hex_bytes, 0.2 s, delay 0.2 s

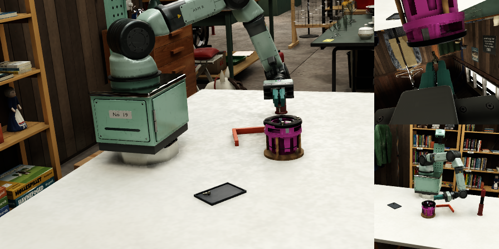R 246 451 1659, -13 15 -98, 99 -1 -14, 8. Camera 603, -2 29 96, 100 8 0

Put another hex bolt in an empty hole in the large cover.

828823800800800800FFD
